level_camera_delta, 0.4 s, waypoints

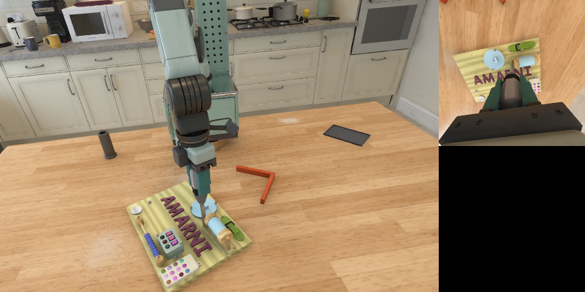R -74 414 481, -1 100 -1, 53 0 -85, 34. Camera 575, -4 54 84, 100 7 0

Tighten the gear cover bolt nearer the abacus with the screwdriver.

R500500500500500500466
